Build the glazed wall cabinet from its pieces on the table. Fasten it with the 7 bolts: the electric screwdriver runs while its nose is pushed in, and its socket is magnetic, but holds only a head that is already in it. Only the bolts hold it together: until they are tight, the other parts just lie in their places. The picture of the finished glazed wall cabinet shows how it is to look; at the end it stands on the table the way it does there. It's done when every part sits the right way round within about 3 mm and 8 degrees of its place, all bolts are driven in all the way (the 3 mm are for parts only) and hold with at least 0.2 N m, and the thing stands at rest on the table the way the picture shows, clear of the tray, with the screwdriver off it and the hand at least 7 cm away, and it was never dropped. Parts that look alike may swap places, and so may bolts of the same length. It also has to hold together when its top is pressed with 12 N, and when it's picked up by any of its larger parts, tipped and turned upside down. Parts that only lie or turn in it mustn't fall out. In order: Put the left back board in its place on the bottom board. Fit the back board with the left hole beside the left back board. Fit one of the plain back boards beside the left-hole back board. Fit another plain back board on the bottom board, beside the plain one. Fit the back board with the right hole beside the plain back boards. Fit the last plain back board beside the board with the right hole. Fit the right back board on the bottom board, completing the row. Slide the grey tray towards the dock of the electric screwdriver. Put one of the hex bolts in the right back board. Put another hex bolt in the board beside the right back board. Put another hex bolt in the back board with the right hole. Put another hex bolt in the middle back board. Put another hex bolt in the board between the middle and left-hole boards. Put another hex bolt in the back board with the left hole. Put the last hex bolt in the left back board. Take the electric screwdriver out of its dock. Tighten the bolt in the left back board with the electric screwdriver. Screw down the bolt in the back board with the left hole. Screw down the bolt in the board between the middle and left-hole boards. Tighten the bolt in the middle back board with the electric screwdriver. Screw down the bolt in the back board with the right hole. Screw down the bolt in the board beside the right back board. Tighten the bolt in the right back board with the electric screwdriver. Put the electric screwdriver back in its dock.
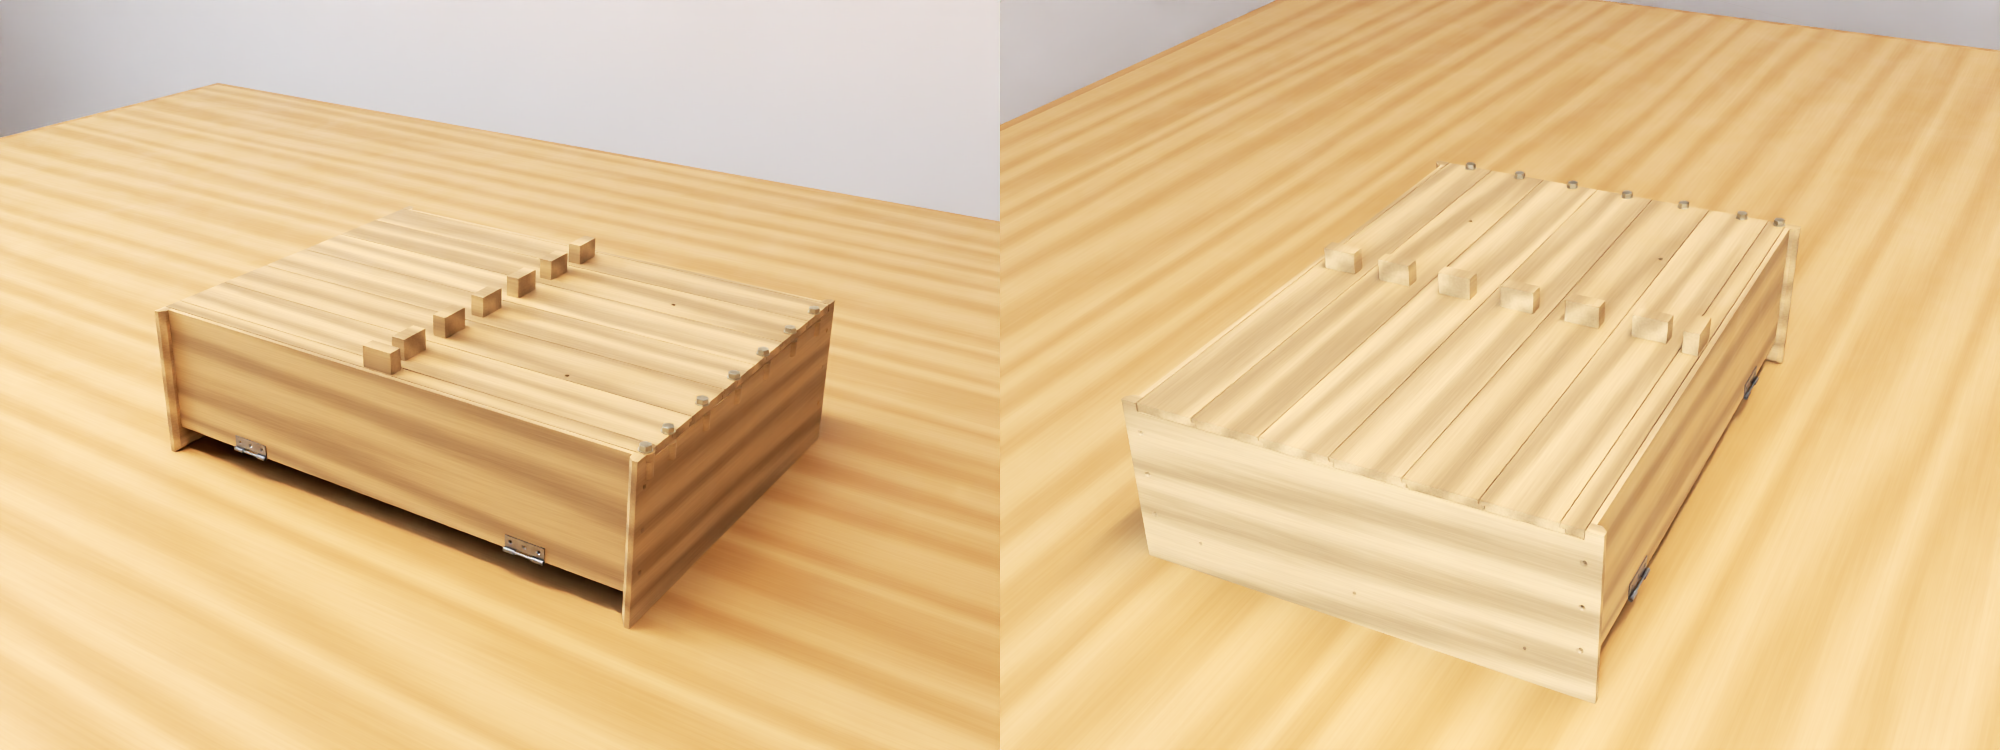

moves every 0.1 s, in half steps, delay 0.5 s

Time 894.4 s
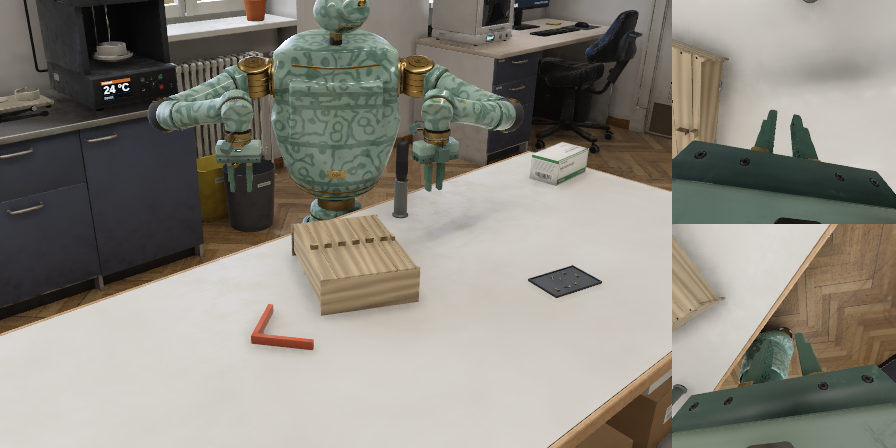C524 R440672679499600501400499500032e385633723 L565672679500600500594500535021e620634723

L585514456483496493500
L590514453482496491500
L590516453482496491500
L589516454482496491500
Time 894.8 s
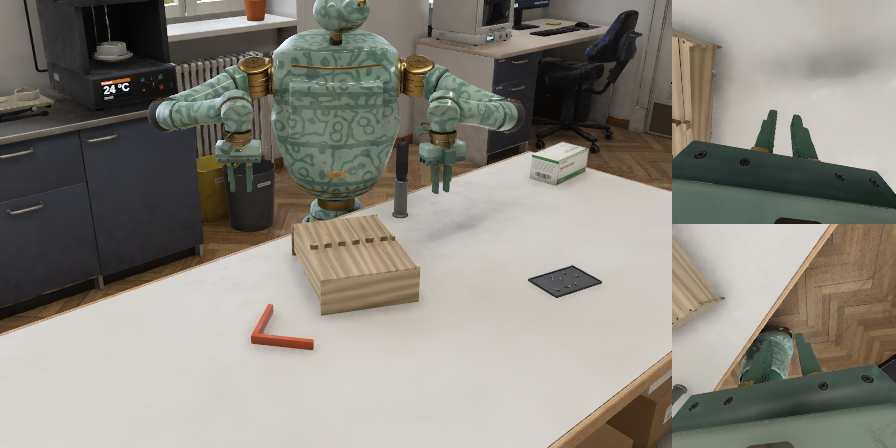C524 R440672679499600501400499500032e385633723 L571673676502600496593500536021e622635725

L589514454482496491500
L590512453480496492500
L594514451480496492500
L594514451481498490500
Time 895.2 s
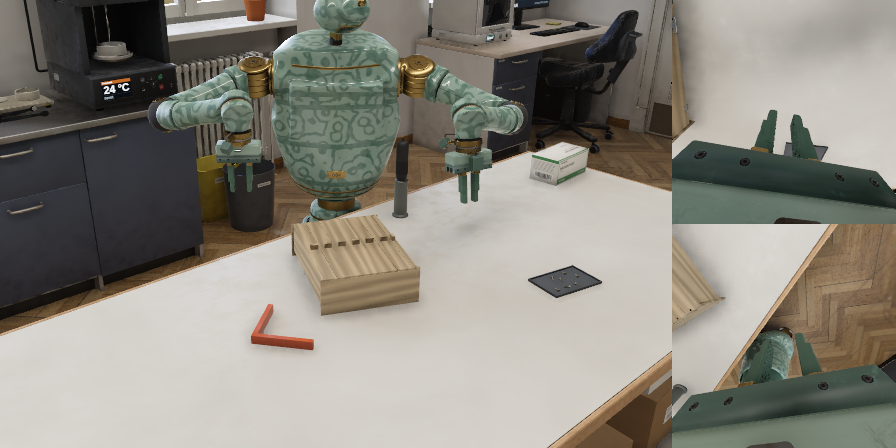C524 R440672679499600501400499500032e385633723 L589676666507599485592499539021e625639731

L589516451481498490500
L588516452480496492500
L587514450480496492500
L587512450479496491500
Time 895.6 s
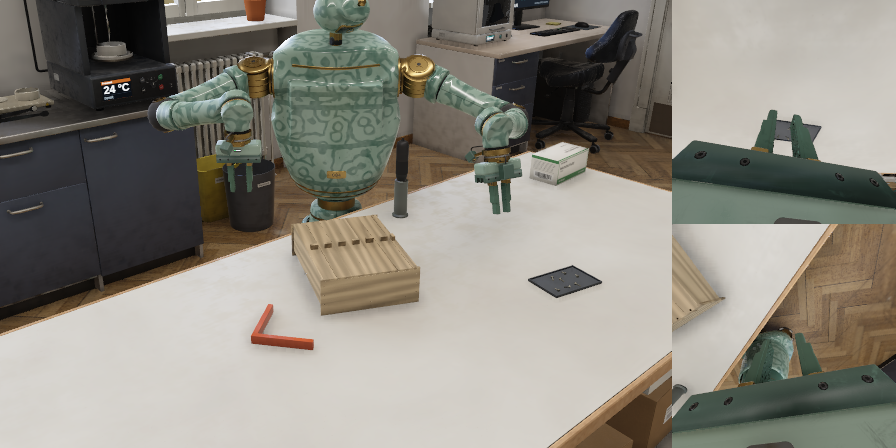C524 R440672679499600501400499500032e385633723 L611680654513595472591500542021e628642737

L589512449479496491500
L587512450482496491500
L582510455482496491500
L571508463485496492500
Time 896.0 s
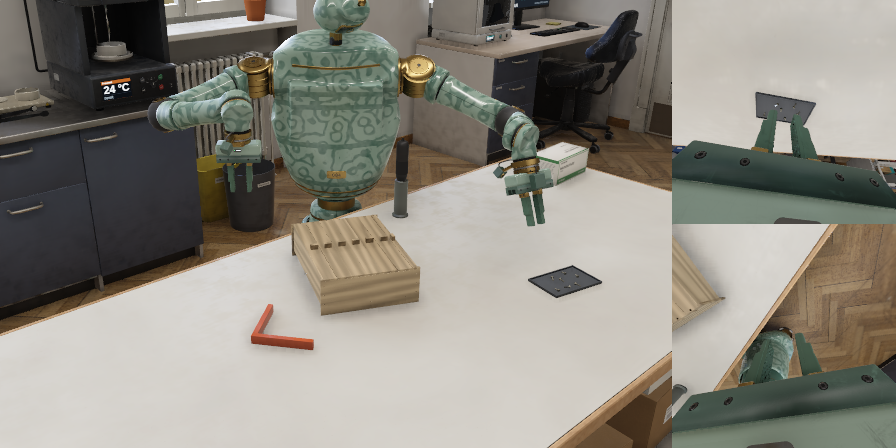C524 R440672679499600501400499500032e385633723 L630684644519590461590500544021e627644737

L554506474487498493500
L534504482491498496500
L516500492
L503498496497500499500
